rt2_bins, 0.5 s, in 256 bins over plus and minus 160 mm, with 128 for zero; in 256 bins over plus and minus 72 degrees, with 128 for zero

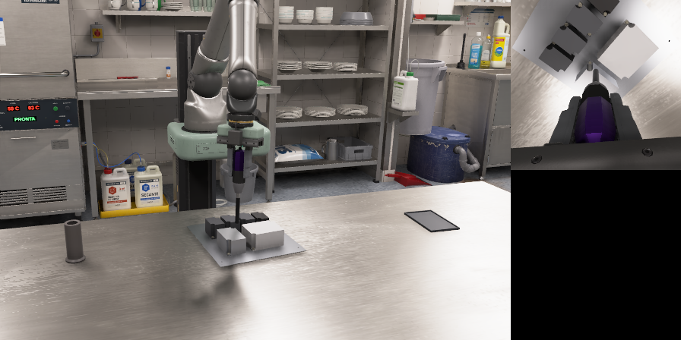R 519 -27 200, 8 -6 -100, 63 77 1, 31. Base. Camera 1755 -408 595, -91 31 -29, 32 95 2

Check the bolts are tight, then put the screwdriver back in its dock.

0 117 128 127 126 127 128 255 128 128 128
